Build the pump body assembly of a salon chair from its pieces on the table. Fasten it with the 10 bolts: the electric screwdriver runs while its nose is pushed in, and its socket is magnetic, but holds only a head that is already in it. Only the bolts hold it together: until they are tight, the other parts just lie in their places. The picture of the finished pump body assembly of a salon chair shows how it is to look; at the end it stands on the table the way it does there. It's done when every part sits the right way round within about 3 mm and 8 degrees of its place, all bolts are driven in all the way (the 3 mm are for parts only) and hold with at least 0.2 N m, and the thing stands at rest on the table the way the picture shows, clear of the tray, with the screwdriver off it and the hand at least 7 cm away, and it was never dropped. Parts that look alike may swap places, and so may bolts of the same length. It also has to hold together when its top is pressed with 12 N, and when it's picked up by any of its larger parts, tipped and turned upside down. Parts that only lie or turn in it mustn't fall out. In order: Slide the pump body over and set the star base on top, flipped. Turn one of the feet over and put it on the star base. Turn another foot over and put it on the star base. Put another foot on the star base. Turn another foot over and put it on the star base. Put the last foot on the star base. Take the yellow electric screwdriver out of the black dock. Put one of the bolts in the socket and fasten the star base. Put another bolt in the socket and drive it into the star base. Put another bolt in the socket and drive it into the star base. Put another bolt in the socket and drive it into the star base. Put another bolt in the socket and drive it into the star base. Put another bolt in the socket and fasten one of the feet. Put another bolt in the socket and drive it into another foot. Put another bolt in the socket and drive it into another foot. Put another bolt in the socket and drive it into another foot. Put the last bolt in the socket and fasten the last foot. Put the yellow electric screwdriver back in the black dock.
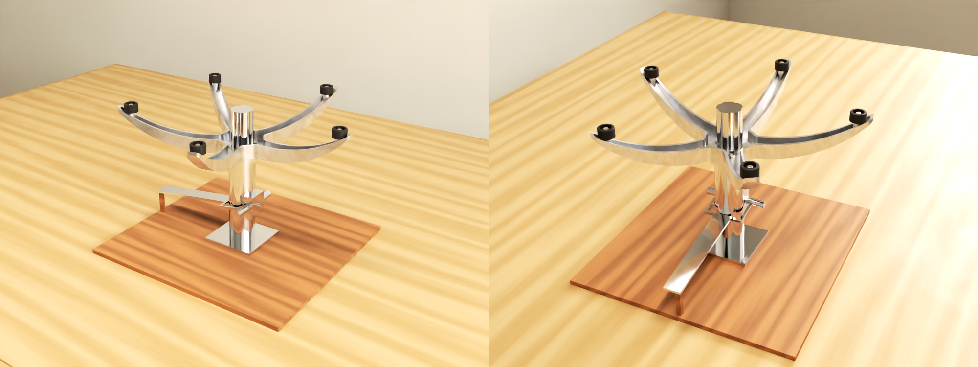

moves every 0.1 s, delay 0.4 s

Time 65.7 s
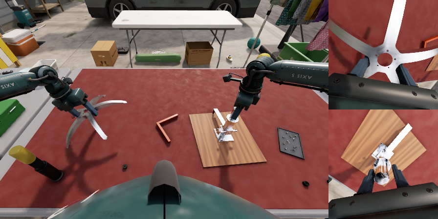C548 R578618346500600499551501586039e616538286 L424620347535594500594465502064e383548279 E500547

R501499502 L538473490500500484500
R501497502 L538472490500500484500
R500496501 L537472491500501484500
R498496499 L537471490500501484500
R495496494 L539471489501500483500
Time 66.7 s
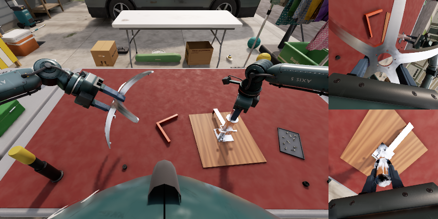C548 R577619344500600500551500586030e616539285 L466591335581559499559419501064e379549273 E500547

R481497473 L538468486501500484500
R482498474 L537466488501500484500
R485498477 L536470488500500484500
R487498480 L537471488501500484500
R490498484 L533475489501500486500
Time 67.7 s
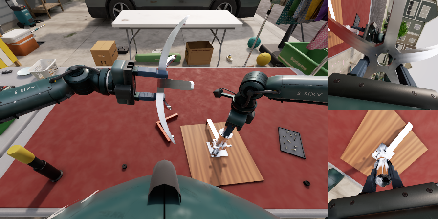C548 R564617325500600500551500586030e619537281 L506560322600507499507400500064e387558281 E500547

hold
R499501498500500500500
hold
hold
R500496500
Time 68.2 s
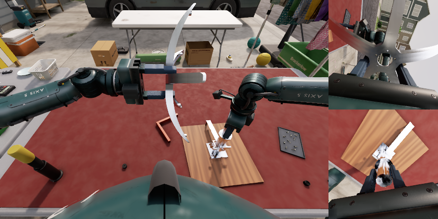C548 R563618324500600500551500586039e620537281 L510557321600500499500400500064e391562283 E500547

R500489500
R500480500
R500473500
R500473501
R500478500500500500534
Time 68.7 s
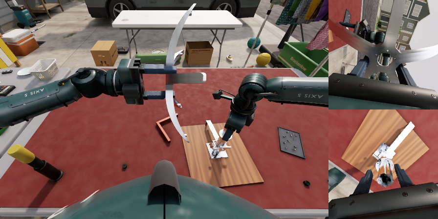C548 R563617323500600500551500586056e620537281 L510557321600500499500400500064e391562283 E500547

R500485499
R500490500e500493499
R500491500
R499489500500500502500
R495485500500499506500
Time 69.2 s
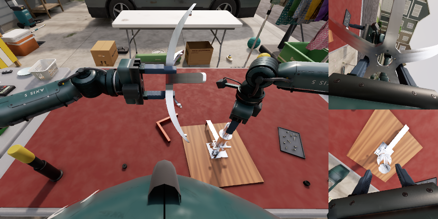C548 R563605323500600500551500586064e621533279 L510557321600500499500400500064e391562283 E500547

R492480499500498512500
R487477500501498519500
R483475501501497525500
R478474501501496531500
R474473501502496536500
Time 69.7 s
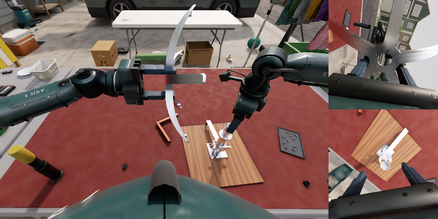C548 R561599323494600500550503587090e622531277 L510557321600500499500400500064e391562283 E500547

R474471501503496538500
R475469500504496539500
R476468499504496539500
R477467499504497540500e504514489
R478468500505498538500
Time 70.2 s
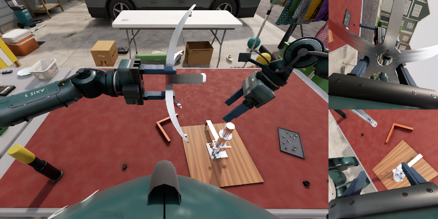C548 R551585324444583501537524590090e629535267 L510557321600500499500400500064e391562283 E500547

R479471501505499534500
R478477501503499528500
R478482501502499521500
R480488500502500514500
R483493499501500508500
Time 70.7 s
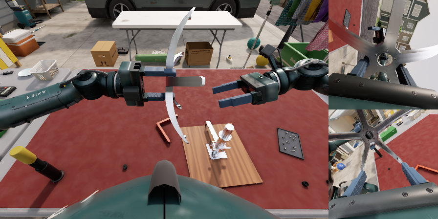C548 R539570324404529502511533594090e632545260 L510559321600500499500400500064e391563283 E500547

R487497498e497502508
R491499499
R495500499
hold
hold
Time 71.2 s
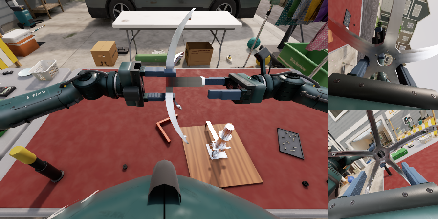C548 R529562324400500501501531595090e629552264 L510558321600500499500400500064e391563283 E500547

R500500500
hold
hold
hold
hold
hold
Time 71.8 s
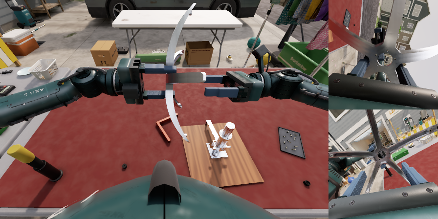C548 R527560324400500501501531595090e629550266 L510557321600500499500400500064e391562283 E500547

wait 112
R497500499501500501500
R493500499
R486500498
R481499498
R477500498500500501500
R476501498500500501496
R476502499
R477501499
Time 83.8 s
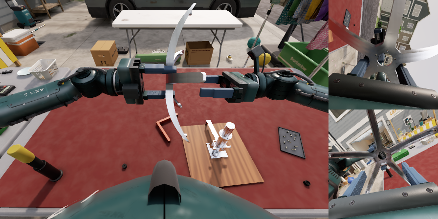C548 R523560323400499501501531595090e628551267 L510557321600500499500400500064e391562284 E500547

R478500500
R479500500500500501494
R483500500
R487500500e493498509
R491499500
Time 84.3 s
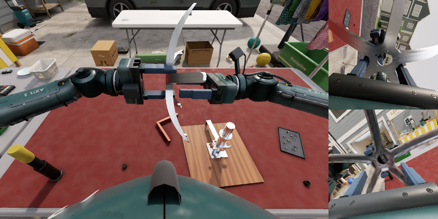C548 R510561323400499501500531595086e624554274 L510557321600500499500400500064e391562283 E500547

R495499500
R498500500
hold
hold
R500500500500500499460
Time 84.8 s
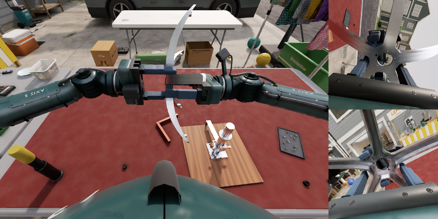C548 R503561323400498501500531595080e619555279 L510557321600500499500400500064e391562283 E500547

R500500500500500499460
R500500500500500500460
R500500500500500501460
R500501499500500500490 L499498501501500499500
R500501499500500500490
R500501498500500500490
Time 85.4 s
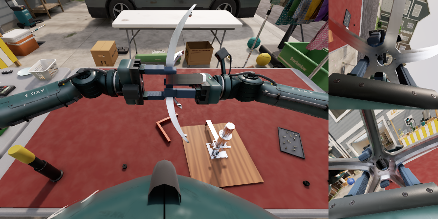C548 R503561323400499501501531595069e619554280 L510557321600500499500400500064e391562283 E500547

hold
hold
hold
hold
hold
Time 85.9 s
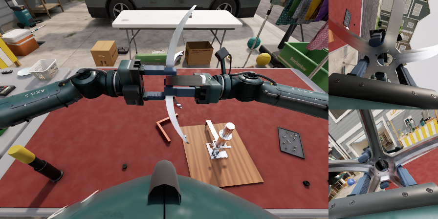C548 R503561323400498502501531595063e619554280 L510558321600500498500400500064e391562283 E500547

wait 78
L500498501500499500526
hold
hold
hold
L500501500
hold
hold
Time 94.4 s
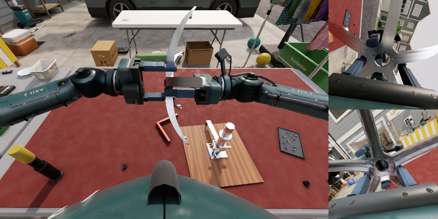C548 R503561323400498501501531595063e619555280 L510557321600500499500400500082e391562284 E500547

hold
L499500500
L495500499
L488501499
L481501499
L475501501
R503501500499500498500 L473500500
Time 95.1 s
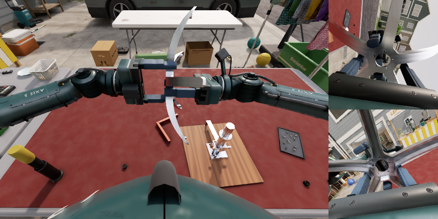C548 R503561323400498501501531595063e619555280 L510557321600500499500400500090e391562283 E500547

R507504500498500495500 L473500499
R514507500497500491500 L478500499
R519511499496501487500 L483500500
R527514499494501483500 L489500500
R533518499493501479500 L492500500
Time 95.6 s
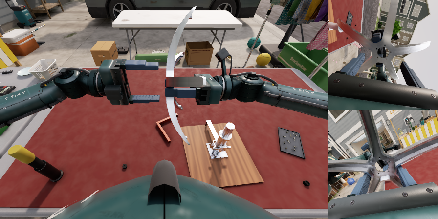C548 R504562323400500501501532595063e620554279 L498557321600500499500400500090e385562276 E500547

R538519499492502477500 L491501500501501501500
R539519497492503476500 L488504499502501502500
R539520497492504475500 L485513497506501507500
R539520498493504475500 L484523496510502512460
R542521499493505475500e503479489 L482534494514504517460
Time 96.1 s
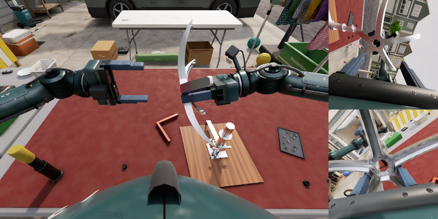C548 R517569323404529501513539591063e625541274 L491557321600500499500400500090e381560271 E500547

R544522499494506475500 L481544492518505522460
R544521499494506475500 L481551491521507526460
R544521497494506475500e502496493 L482555491523510529460
R544520498495507475500e502501495 L483558491522513530500
R544519499496508475500 L484557490521515530500
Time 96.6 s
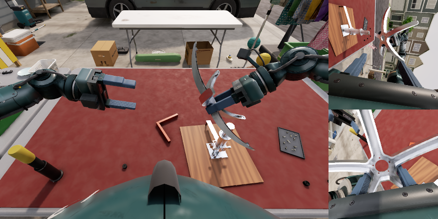C548 R538580321427568502539540583063e628529267 L482569319598521496520404482076e377557267 E500547

R543517499497508475500e501502500 L484556489520517530500
R542518499497507476500 L482556489518519530500
R538518499498506479500 L480555490515521531500
R532517500498506482500 L479553491513522531500
R524515500499504485500e499506505 L480550491511522529500e516507523
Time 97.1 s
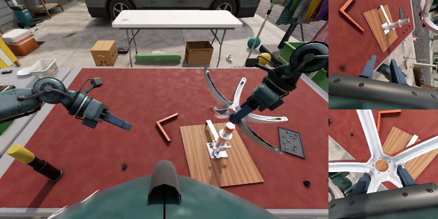C548 R561590320464593501565524572063e629525263 L473598314573568496552439440032e376554266 E500547

R517512500499503489500 L481548491509522527500
R510508499 L484543493506519523500
R504505500500501498500 L488538494504515519500
R500503500 L492530495503510513500
L495523497502506508500
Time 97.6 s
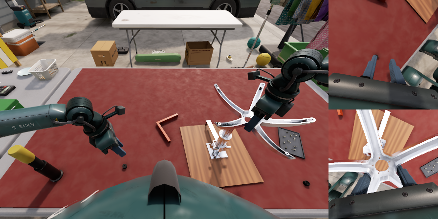C548 R578600320497600500576503564063e629527265 L463626309527596497542485411032e383556276 E500547

L497515498
R500499500 L499509499500501501500
L500504500
hold
hold
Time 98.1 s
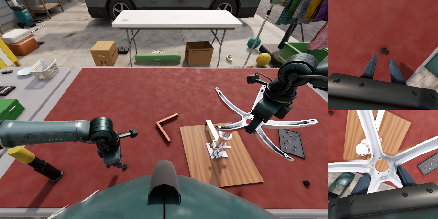C548 R580602320500600500578500563063e629528266 L458643306501600500524500403032e391563283 E500547

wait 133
R499499500
R496500500501500501500
R490501501502500502500
R484502501504500503500
R479503501505500505500
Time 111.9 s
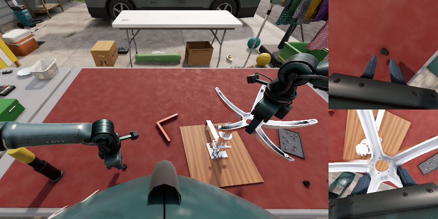C548 R580602320500600500577500563063e629528266 L458645306501600500524500403032e391564283 E500547

R477505501506501505500
R478506502505501505500
R482507501504500504500
R488507500503500503500
R494506500
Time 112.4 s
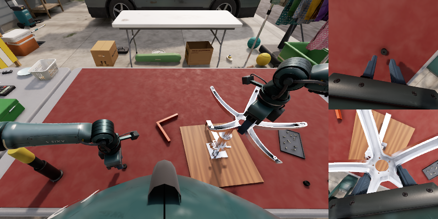C548 R573603321495600506578501563063e628529267 L458645306501600500524500403032e391564283 E500547

R498503500
hold
hold
hold
hold
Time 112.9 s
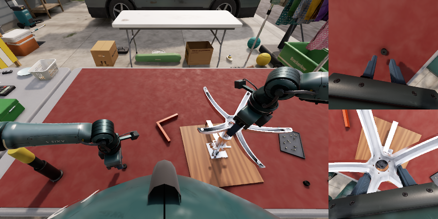C548 R566607321490599511578501562063e627530269 L458645306501600500524500403032e391564283 E500547

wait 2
R499500500
R499501500
R499502500
R500503500
R500503500
R500502500
R500500500
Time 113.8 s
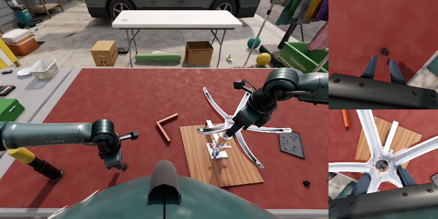C548 R566608321490599511578501562063e627530270 L458645306501600500524500403032e391564283 E500547

hold
hold
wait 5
R499500500
R498500501
R498501502
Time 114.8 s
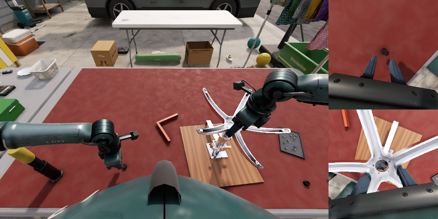C548 R566609321490599511578501562063e627531270 L458645306501600500524500403032e391564283 E500547

R498501502
R498500502
hold
R498498502499500499500
R498498502497500498500
R498498502496500497500
R498498502496500496500
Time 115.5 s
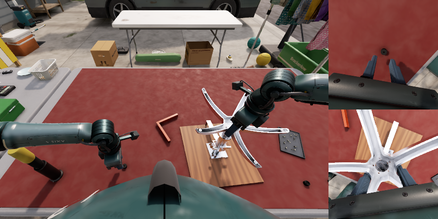C548 R565609322490599511578501562063e626530271 L458645306501600500524500403032e391564283 E500547

R498498502496499496500
R498498502496499497500
R499500502498500499500
R499501501500500500500
hold
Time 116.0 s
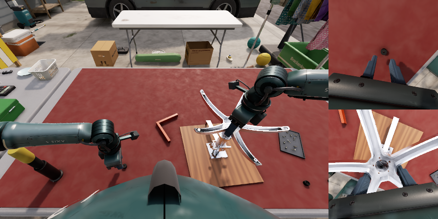C548 R565609322496600504578501562063e623529276 L458645306501600500524500403032e391564283 E500547

hold
hold
hold
hold
hold
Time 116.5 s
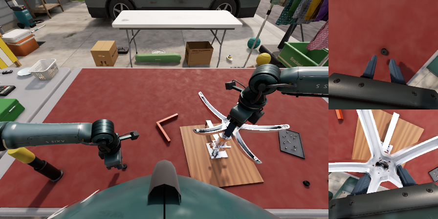C548 R565610322499600500578501562063e621529278 L458645306501600500524500403032e391564283 E500547

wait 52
R499501501
R499504501
R498510501
R498515501
R498518501
R498519502
R499516502
R499512502
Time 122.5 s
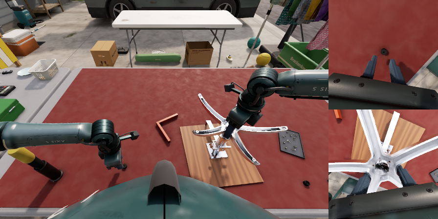C548 R565613322499600500578501562063e621530279 L458645306501600500524500403032e391564283 E500547

R499507502
R499504502
R499501502
R499500502501500500525
hold
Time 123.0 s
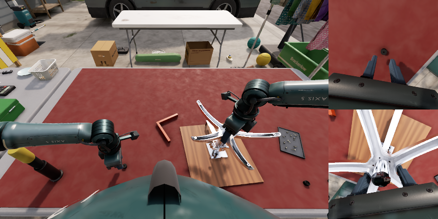C548 R565622322499600499578501562063e620534281 L458645306501600500524500403032e391564283 E500547

hold
hold
hold
hold
R500499500
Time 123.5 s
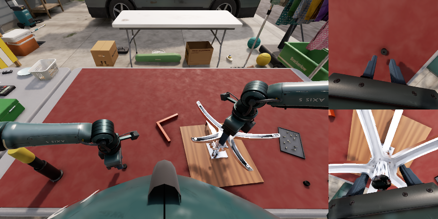C548 R565622322499600500578501562082e620534281 L458645306501600500524500403032e391564283 E500547

R500494500
R501487500e501492497
R500475500
R499465499
R499460500
R499462501
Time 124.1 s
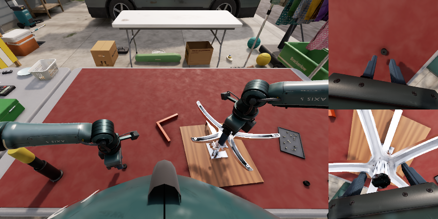C548 R565621322499600500578501562088e620534281 L458645306501600500524500403032e391564283 E500547

R500469501
R500476500499500500500
R501486500
hold
hold
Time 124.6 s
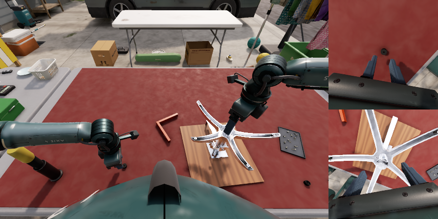C548 R565602322499600501578501562088e622527277 L458644306501600500524500403032e391564283 E500547

R500500500
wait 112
L500502500
L501504500
L503507501
L504511501
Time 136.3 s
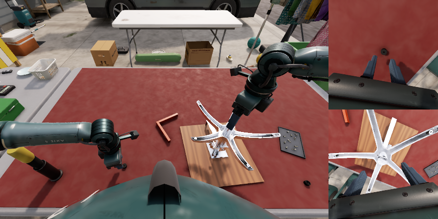C548 R565597322499600500578501562088e622525276 L458644306501600500524500403032e391564283 E500547

L504513501
L504514501
L503513501
L502512500
L501509501
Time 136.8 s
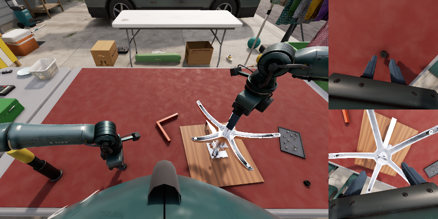C548 R565597322499600500578501562088e622525276 L459648306501600500524500403032e392565284 E500547

L500507501
L500504500
hold
hold
hold
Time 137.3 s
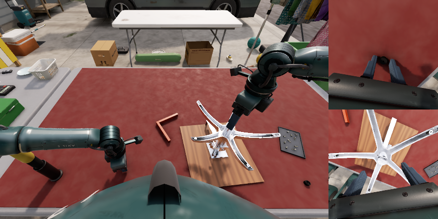C548 R565597322499600500578501562088e622525276 L461654307501600500524500403032e395569285 E500547

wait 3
L500501500
hold
L500502500
L499502499
L499502499
L500502499
L500502500
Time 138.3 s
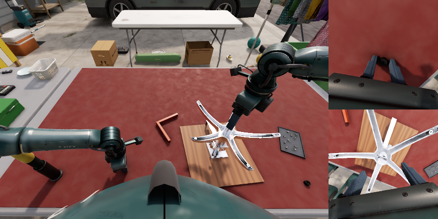C548 R565597322499600500578501562088e622525276 L461655307501600500524500403032e395569285 E500547

L500502500
L500502501
L500500500
hold
hold
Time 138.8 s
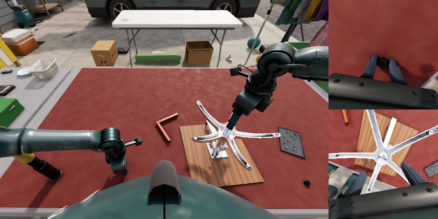C548 R565597322499600500578501562088e622525276 L460656307501600500524500403032e395570284 E500547

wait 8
L500500501500500500496
L500499501
L500498501
L500497501
L500497501
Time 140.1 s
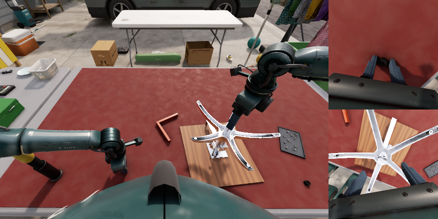C548 R565597322499600500578501562088e622525276 L460656307501600500524500403031e395570284 E500547

L500497500
L500498500
L500499500
L500500500500500500486
hold
